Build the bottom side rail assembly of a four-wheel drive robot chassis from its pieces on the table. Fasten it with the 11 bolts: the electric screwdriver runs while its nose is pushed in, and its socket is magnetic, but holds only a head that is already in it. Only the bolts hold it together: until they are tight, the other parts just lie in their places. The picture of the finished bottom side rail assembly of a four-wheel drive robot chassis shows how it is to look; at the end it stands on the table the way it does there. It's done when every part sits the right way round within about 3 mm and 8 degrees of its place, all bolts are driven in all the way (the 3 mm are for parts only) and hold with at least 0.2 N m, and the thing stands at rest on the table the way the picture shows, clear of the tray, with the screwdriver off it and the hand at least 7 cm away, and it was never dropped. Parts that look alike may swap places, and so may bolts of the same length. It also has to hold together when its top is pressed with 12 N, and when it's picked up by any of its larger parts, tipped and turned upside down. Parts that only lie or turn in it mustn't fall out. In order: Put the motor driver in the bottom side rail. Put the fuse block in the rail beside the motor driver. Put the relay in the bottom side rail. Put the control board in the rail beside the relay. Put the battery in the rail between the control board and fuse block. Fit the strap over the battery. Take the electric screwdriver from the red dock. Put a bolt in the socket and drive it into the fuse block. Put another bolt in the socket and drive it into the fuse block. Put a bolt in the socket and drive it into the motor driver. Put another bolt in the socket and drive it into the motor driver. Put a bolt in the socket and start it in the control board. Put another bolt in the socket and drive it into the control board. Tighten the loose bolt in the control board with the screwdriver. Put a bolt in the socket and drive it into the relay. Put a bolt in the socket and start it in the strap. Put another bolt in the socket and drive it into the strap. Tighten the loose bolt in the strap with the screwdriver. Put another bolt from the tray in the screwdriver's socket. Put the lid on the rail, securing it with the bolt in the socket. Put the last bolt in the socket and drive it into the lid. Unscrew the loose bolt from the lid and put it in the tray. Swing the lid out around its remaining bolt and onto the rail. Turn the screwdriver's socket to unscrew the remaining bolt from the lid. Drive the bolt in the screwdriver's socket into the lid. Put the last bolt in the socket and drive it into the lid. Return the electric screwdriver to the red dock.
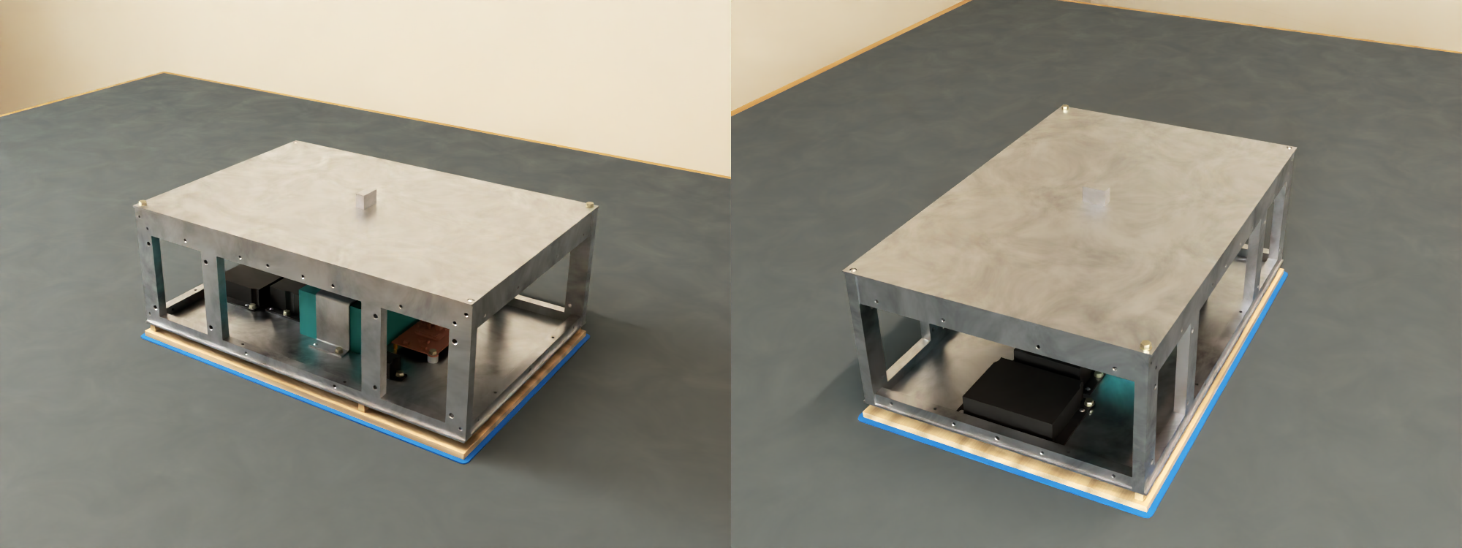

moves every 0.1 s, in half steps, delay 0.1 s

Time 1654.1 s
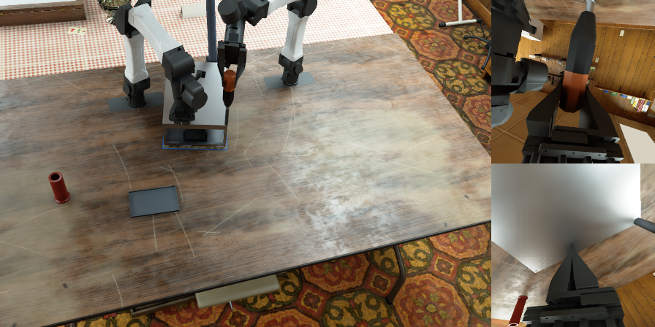C551 R482796530510599495597489477000 L511753527496532405600499496034

hold
hold
hold
hold
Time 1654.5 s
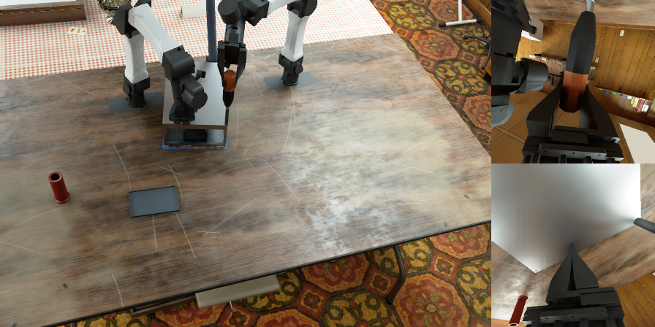C551 R482796530510599495597489477000 L511753527496532405600499496034

hold
hold
hold
hold
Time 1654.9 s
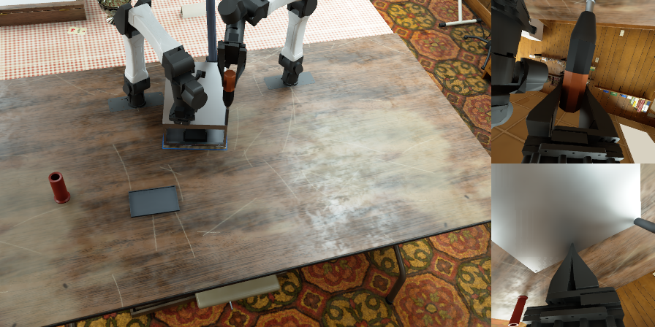C551 R482796530510599495597489477000 L511753527496532405600499496034

hold
hold
hold
hold
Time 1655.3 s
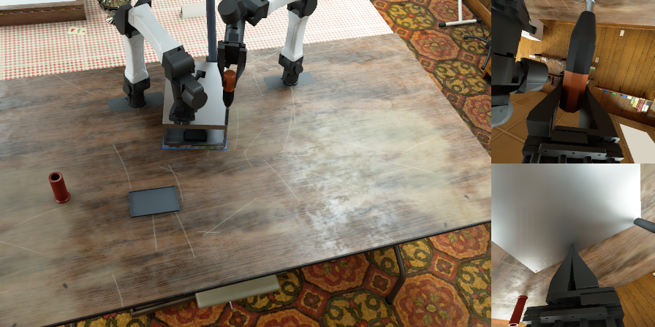C551 R482796530510599495597489477000 L511753527496532405600499496034

hold
hold
hold
hold
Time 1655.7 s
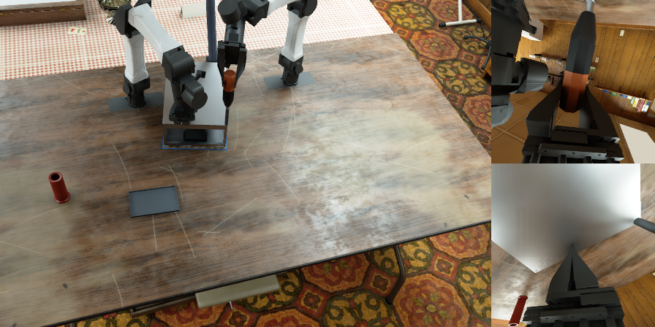C551 R482796530510599495597489477000 L511753527496532405600499496034

hold
hold
hold
hold
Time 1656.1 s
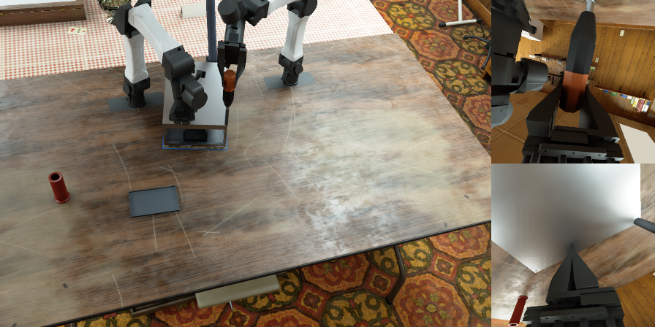C551 R482796530510599495597489477000 L511753527496532405600499496034

hold
hold
hold
hold
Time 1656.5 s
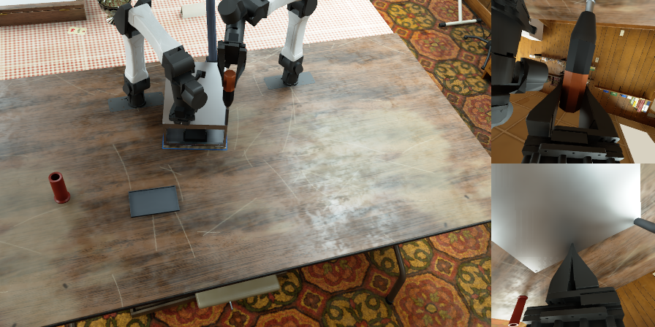C551 R482796530510599495597489477000 L511753527497532405600499496034

hold
hold
hold
hold
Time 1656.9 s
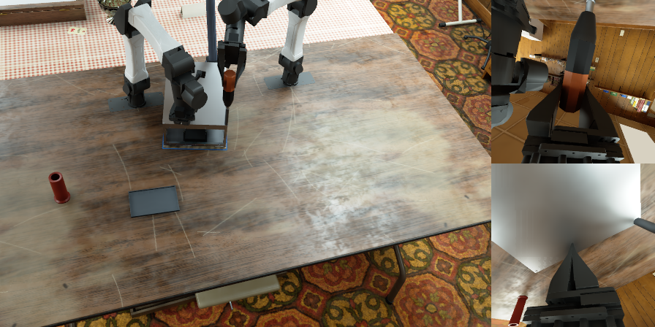C551 R482796530510599495597489477000 L511753527497532405600499496034

hold
hold
hold
hold
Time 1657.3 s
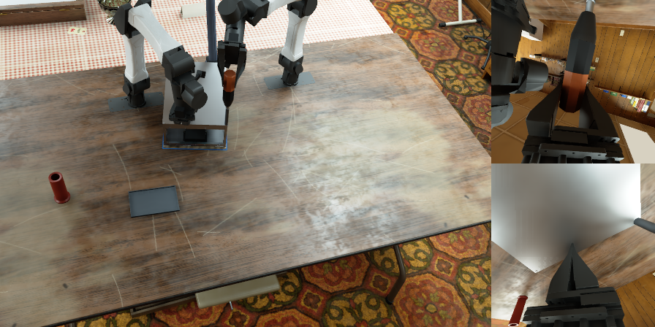C551 R482796530510599495597489477000 L511753527497532405600499496034

hold
hold
hold
hold
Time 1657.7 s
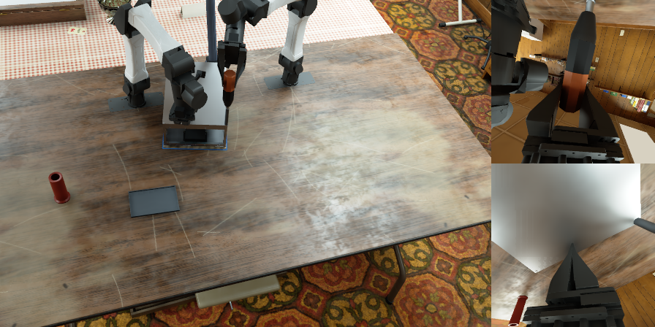C551 R482796530510599495597489477000 L511753527497532405600499496034

hold
hold
hold
hold
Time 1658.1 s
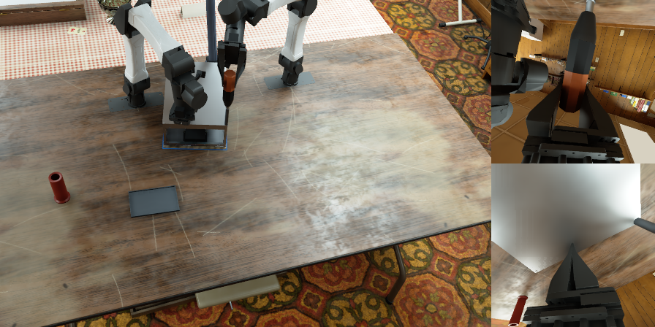C551 R482796530510599495597489477000 L511753527497532405600499496034

hold
hold
hold
hold
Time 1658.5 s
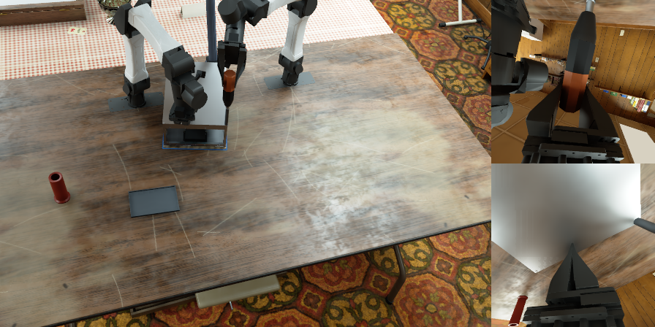C551 R482796530510599495597489477000 L511753527497532405600499496034

hold
hold
hold
hold
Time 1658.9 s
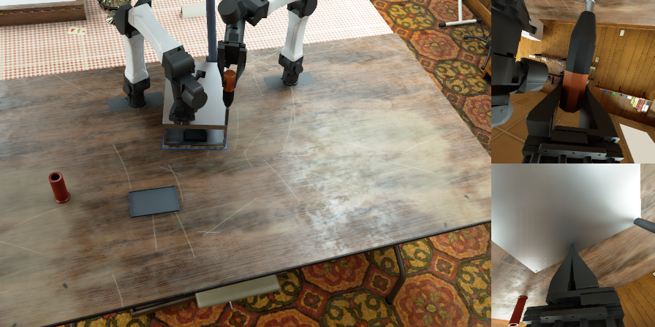C551 R482796530510599495597489477000 L511753527497532405600499496034

hold
hold
hold
hold
